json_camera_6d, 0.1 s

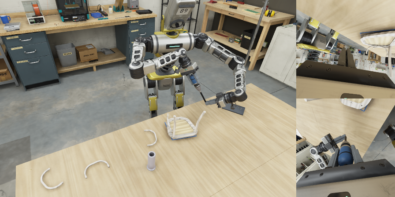R 299 -104 1223, 51 81 30, -62 11 77, 35. L 390 30 1267, -74 24 63, -44 53 -72, 3. Base. Camera 907, 2 -80 -60
{"right": {"position": [0.299, -0.104, 1.223], "rotation": [-0.595, 0.576, -0.561, -0.625, 0.107, 0.773], "gripper": 0.035}, "left": {"position": [0.390, 0.030, 1.267], "rotation": [0.505, 0.813, 0.289, -0.444, 0.532, -0.721], "gripper": 0.003}, "base": [0.000, 0.000, 0.000]}

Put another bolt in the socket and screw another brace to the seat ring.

{"right": {"position": [0.300, -0.105, 1.222], "rotation": [-0.480, 0.550, -0.683, -0.716, 0.203, 0.668], "gripper": 0.025}, "left": {"position": [0.389, 0.028, 1.266], "rotation": [0.504, 0.814, 0.291, -0.444, 0.532, -0.721], "gripper": 0.005}, "base": [0.000, 0.000, 0.000]}
